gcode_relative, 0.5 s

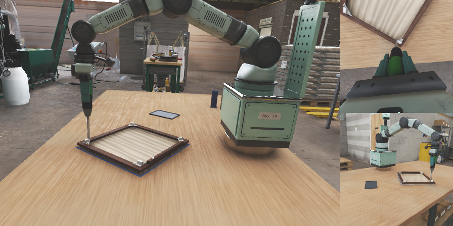R 636 49 190, 0 1 -100, -9 100 1, 35. Camera 373 879 396, -4 -96 -29, -100 3 5

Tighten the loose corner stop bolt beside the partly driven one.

G91 G1 X1.0 Y1.6 Z-0.7 A0.0 B0.0 C0.0 S25.1
